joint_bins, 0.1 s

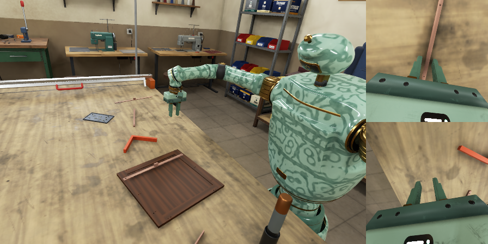R joints 109 71 -94 92 127 -109 133, 520 -449 116, 0 1 -100, 97 23 0, 30. L joints 76 51 -54 53 96 -82 11, 663 506 17, 34 -5 -94, -13 -99 0, 26. Torso joints 199. Base. Camera 812 557 598, -29 -84 -45, -95 29 8

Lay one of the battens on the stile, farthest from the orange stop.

128 128 128 129 128 127 127 69 127 128 128 129 128 129 128 0 128 128 128 128
